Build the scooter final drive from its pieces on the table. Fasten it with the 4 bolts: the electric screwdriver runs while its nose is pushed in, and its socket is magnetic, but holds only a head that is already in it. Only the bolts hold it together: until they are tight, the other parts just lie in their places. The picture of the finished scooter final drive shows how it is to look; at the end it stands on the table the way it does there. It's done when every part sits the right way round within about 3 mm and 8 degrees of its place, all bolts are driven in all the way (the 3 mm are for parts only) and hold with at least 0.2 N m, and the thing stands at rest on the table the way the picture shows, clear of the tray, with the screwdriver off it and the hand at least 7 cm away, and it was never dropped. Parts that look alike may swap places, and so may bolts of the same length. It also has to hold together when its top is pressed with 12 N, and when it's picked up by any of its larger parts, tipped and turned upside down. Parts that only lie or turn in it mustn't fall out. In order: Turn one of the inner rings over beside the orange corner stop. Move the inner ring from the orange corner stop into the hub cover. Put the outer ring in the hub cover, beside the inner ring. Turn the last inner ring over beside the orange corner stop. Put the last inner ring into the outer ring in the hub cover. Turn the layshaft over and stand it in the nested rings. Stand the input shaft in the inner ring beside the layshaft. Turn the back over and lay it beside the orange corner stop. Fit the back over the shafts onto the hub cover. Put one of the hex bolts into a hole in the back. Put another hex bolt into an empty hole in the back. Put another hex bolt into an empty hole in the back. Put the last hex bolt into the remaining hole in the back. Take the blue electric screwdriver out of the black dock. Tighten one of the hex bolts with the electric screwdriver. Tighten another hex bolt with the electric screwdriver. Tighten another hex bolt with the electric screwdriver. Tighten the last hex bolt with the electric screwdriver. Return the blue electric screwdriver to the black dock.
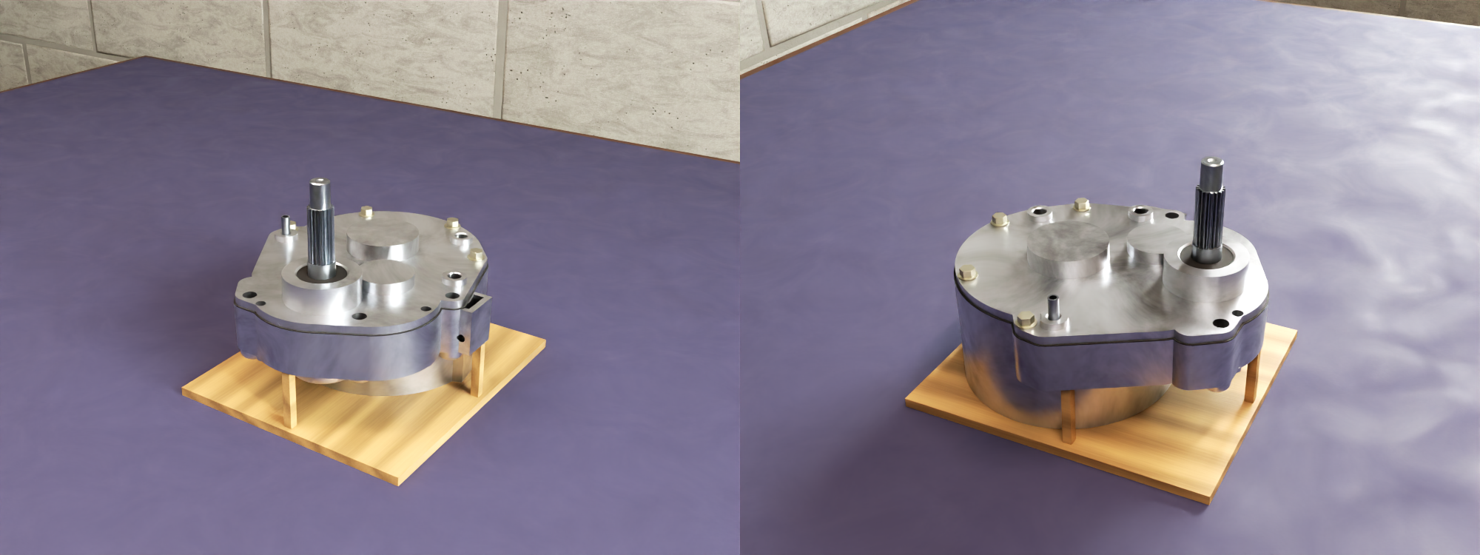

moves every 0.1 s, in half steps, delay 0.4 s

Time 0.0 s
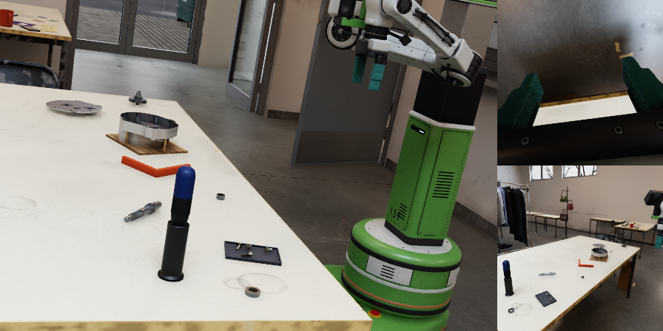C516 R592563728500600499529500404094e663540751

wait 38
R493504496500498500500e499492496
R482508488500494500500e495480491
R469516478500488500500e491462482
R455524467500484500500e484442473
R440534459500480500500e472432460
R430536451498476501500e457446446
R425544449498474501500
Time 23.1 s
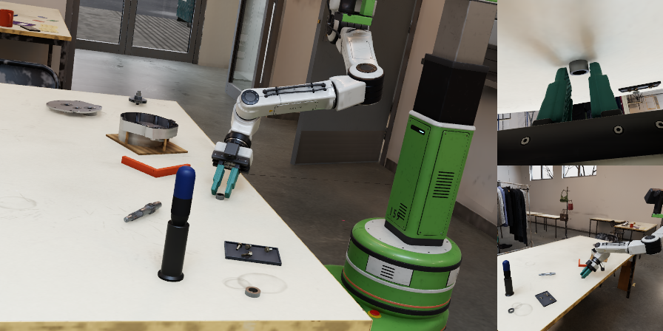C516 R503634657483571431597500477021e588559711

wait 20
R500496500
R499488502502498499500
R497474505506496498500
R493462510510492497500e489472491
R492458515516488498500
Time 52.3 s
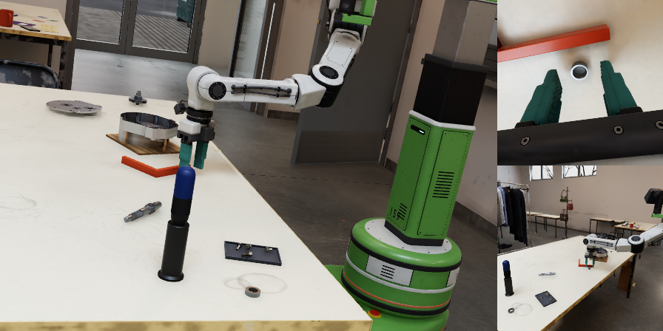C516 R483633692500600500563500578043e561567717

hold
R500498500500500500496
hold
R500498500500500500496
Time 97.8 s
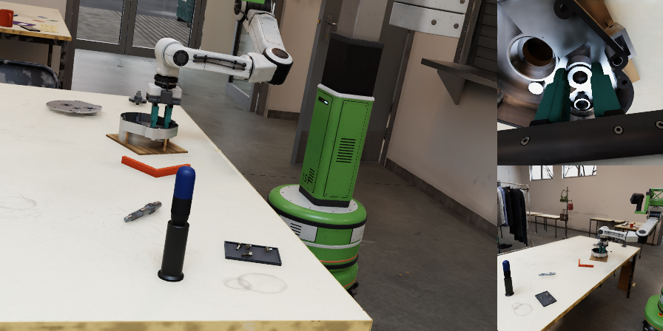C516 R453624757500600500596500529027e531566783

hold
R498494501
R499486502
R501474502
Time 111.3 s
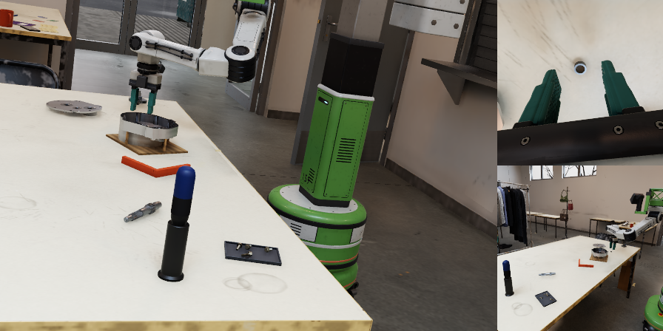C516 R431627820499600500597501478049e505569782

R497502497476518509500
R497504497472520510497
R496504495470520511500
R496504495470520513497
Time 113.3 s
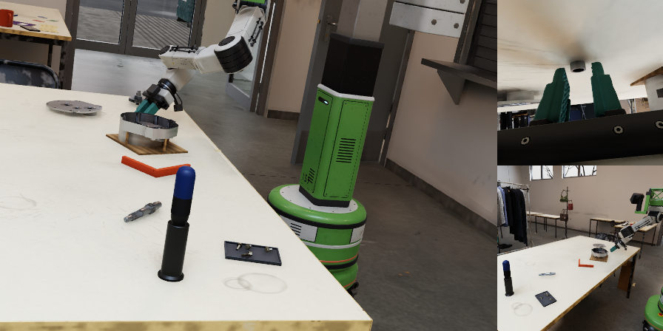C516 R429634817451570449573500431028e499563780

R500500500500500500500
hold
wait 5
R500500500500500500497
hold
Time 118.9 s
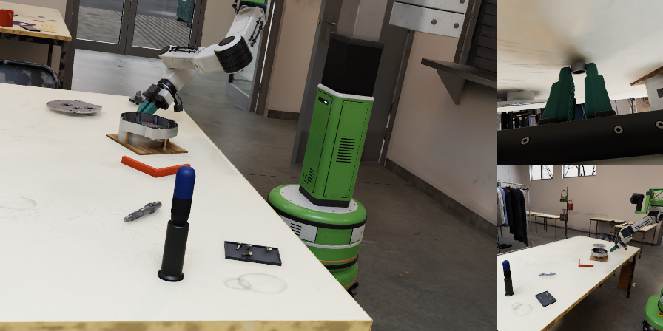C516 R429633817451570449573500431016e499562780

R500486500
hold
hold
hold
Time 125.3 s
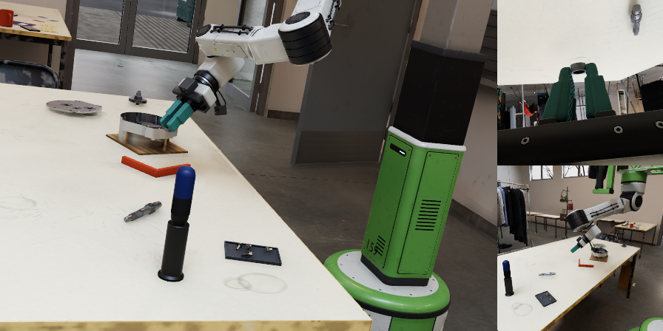C516 R465598657451570449572500431016e533528620

hold
hold
hold
hold
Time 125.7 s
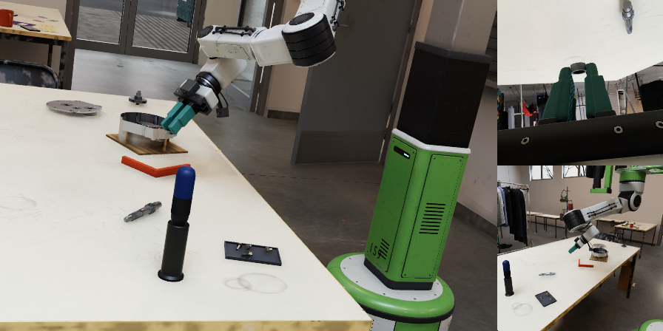C516 R466598652451570449572500431016e535528613

hold
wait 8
R497502503503500497500
R494506508507500494500
R490514515513498488500
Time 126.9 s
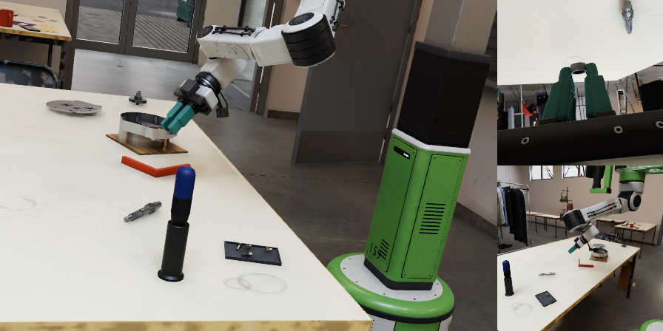C516 R466598652451570449572500431016e535528613

R488520522518498482500
R484522530525498478500
R481524535528498475500
R481528535530498473500
R481528535530498473500e470512511
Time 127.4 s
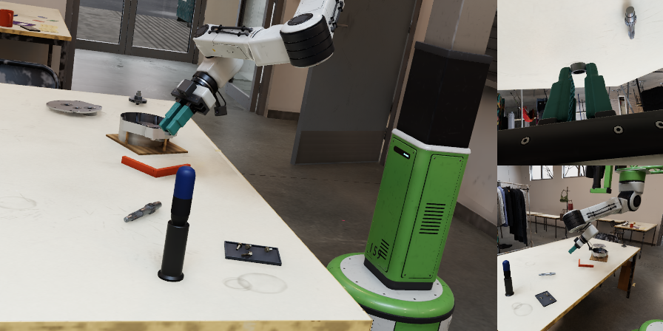C516 R465600655456577453573500431016e532530614

R481526535530498473500
R481524535530498475500
R479524535530498475500
R479524537530498475500
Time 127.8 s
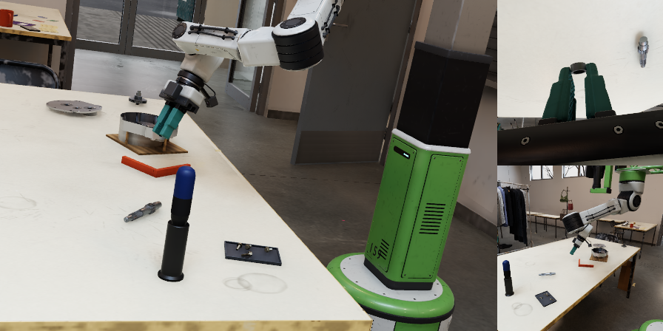C516 R461604660469589467574500432016e529532616

R477524538530498475500
R479524535530496475500
R479524535530496475500
R479522537530498475500
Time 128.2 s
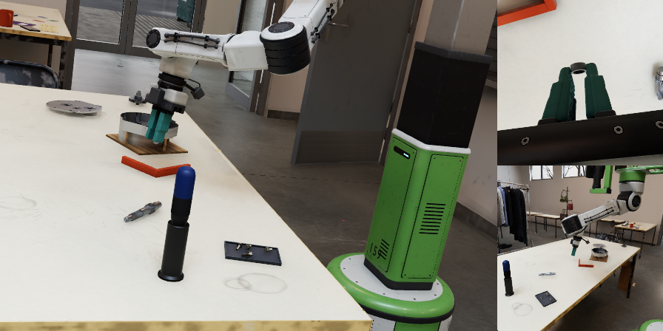C516 R457610668488598487575500434016e523536619

R481520537530498475500e463526531
R481520537529498477500
R481520535529498477500
R479518535531498477500
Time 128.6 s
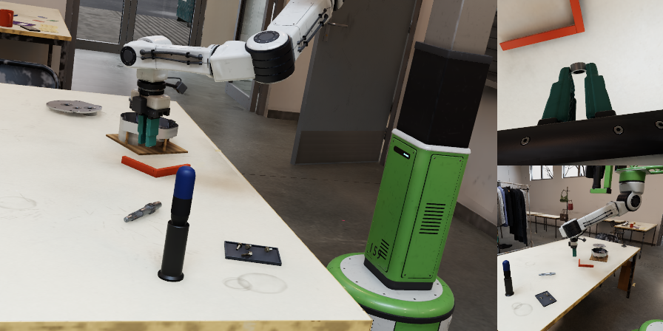C516 R453615675507599508577500436016e516543624

R478518533530496475500
R479518535531496477500
R480516533527498480500
R485512527522498483500
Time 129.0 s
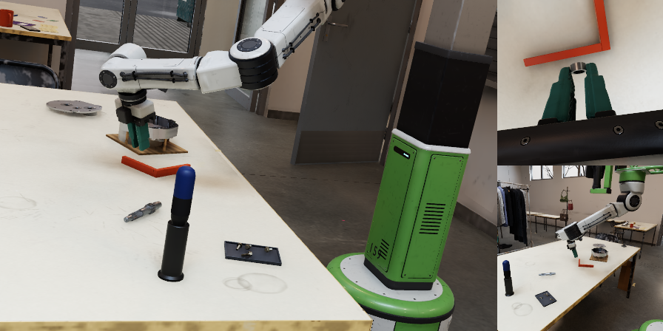C516 R449620683524593529577500437016e508548632

R489508520517498487500
R491504513510498493500
R496502507505500496500
hold
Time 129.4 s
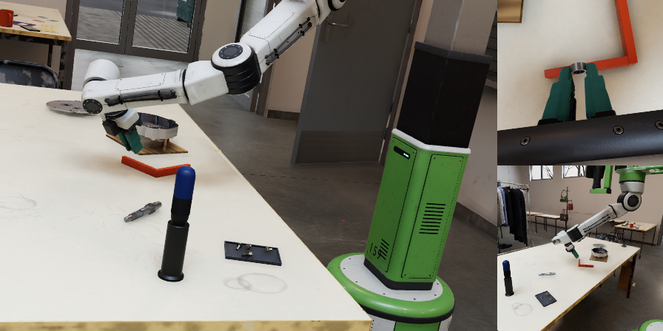C516 R444624690540577550579500438016e497555645

hold
hold
R500500500
hold
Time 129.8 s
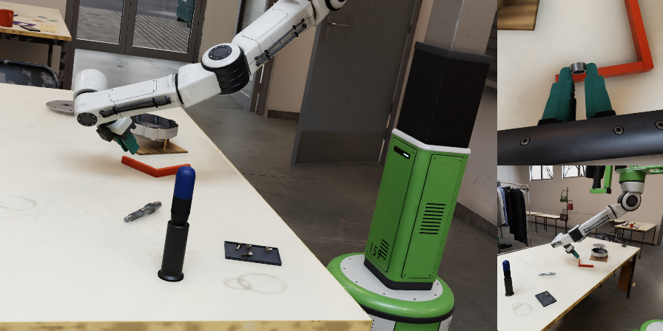C516 R442625693543571556579500439016e494556648

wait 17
R500500500
R500502500
R500504500
R501506502
R501508504
R501510504
R501510502502500499500
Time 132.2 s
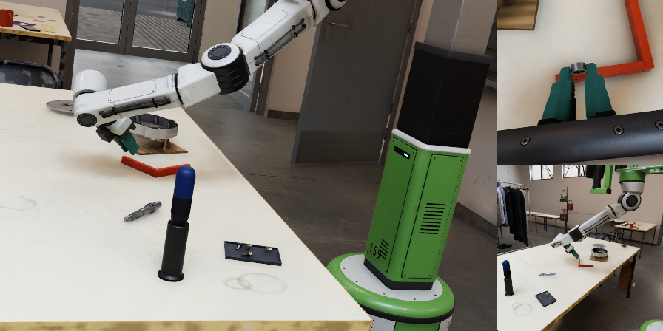C516 R442625693543571556579500439016e494556649

R501512502
R501512502
R501512502
R501510502
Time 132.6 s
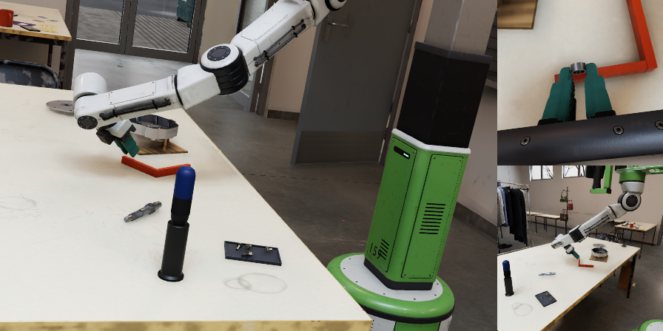C516 R443627693543571556579500439016e494557650

R500510500
R500510500
R502510499
R502508501
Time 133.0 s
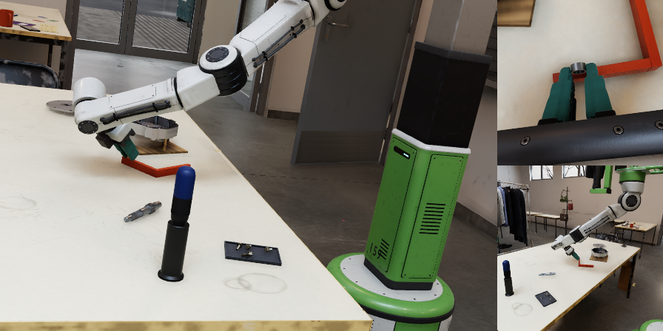C516 R443629694543570556579500439016e493558651

R500504500
hold
hold
hold
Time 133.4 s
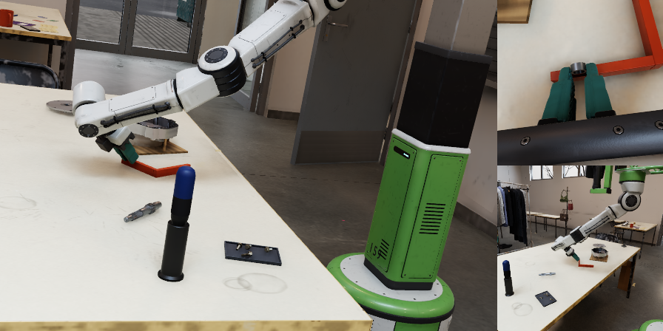C516 R443632694543570556579500439016e493558652

hold
hold
hold
R500500500500500500512
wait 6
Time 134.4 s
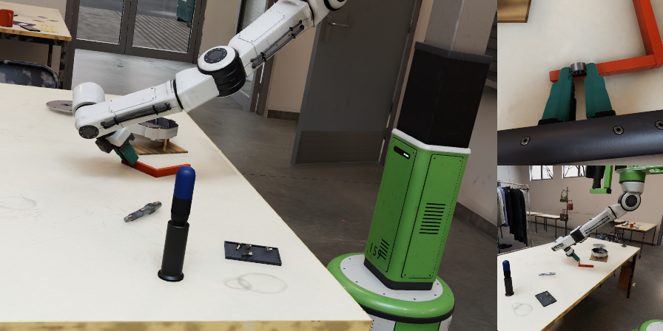C516 R443632694544570556579500439016e492558653

hold
R502500499496500501500
R502500501495500504500
R502498501490500509500e513492480
R501498504483500513500
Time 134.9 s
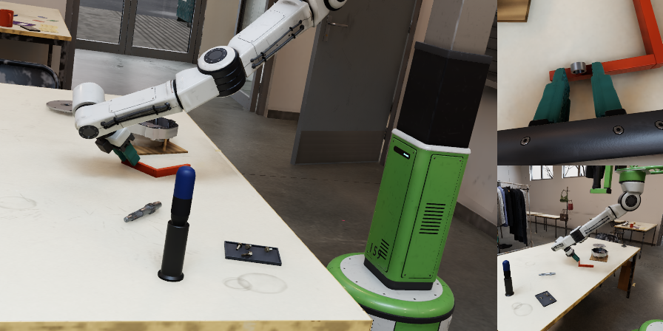C516 R443632694544570556579500439028e492558653

R503500503476500517500
R503500503473500520500
R505500505471500523500
R505500505469500523500
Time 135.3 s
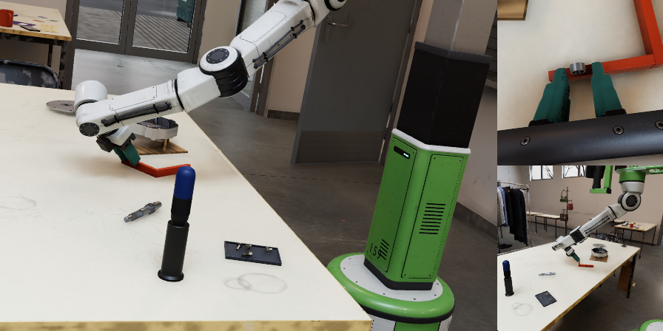C516 R443632694541574553579500439028e494557650

R504502505469500523500
R504502505469500523500e504480478
R504502507471500523500
R504502507471500523500
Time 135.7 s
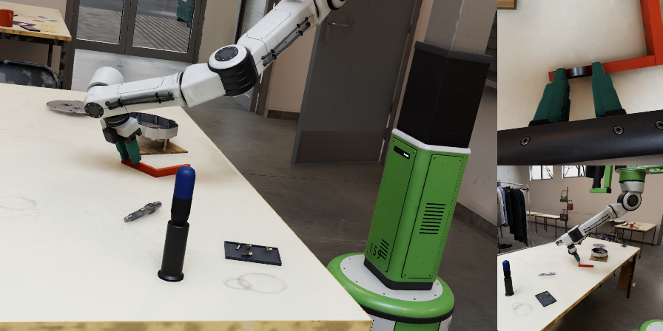C516 R443632694529588538579500439028e499555643

R504502507469500523500
R504502505469500523500
R503502503469500523500e480484504
R502500501469500523500
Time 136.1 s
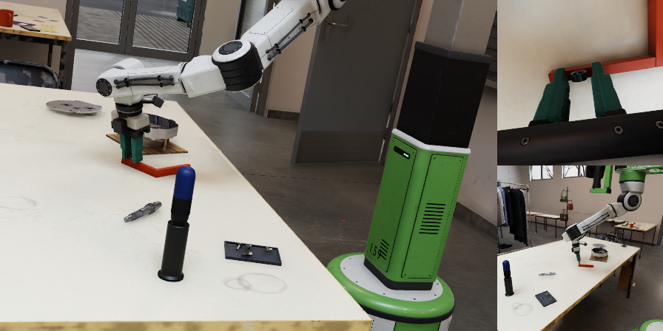C516 R443632695513598516579500439028e500551639

R502500501469500523500
R502500501470500525500
R502500501470500525500
R502500501469500523500e468502532
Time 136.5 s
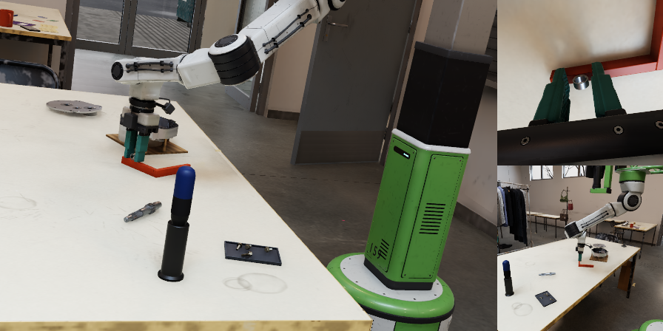C516 R444632696493599491579500439028e496547639

R501498502469498523500
R500498500467498524500
R502498501469500523500
R502498501473500520500
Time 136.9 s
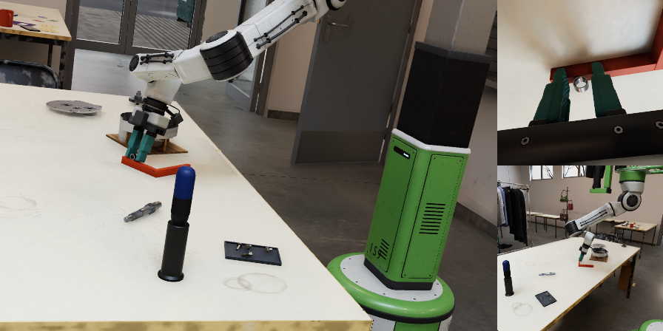C516 R444632696478594473579501438028e493547642

R502498499480500516500
R500500500484500511500
R500500500491500507500
hold
